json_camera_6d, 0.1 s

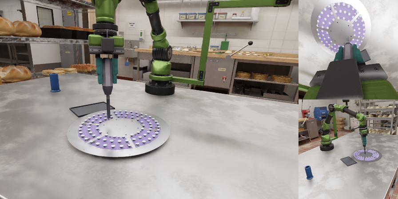R -125 -60 528, -1 98 22, -94 6 -33, 30. Camera 263, 5 -95 -30
{"arm": {"position": [-0.125, -0.060, 0.528], "rotation": [0.337, 0.208, -0.918, -0.941, 0.060, -0.332], "gripper": 0.030}}

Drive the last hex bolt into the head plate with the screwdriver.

{"arm": {"position": [-0.093, -0.048, 0.490], "rotation": [0.157, 0.240, -0.958, -0.987, 0.007, -0.160], "gripper": 0.001}}
